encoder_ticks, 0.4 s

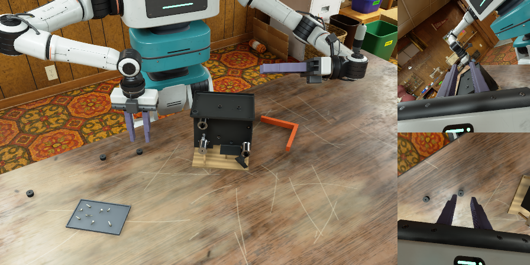R joints 94 53 -111 126 -98 74 -80, 352 -208 70, 0 0 -100, 45 89 0, 36. L joints 50 45 -43 70 149 -97 -119, 445 158 281, -34 -94 0, -78 28 -56, 32. Torso joints 339. Base. Camera 1245 -359 798, -73 28 -63, 37 93 -1
3122,2657,787,3483,928,2894,1141,36,2622,2556,1555,2842,3747,941,693,32,339,0,0,2048

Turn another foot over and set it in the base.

3070,2666,758,3475,859,2855,1144,36,2622,2556,1555,2842,3747,941,693,32,339,0,0,2048
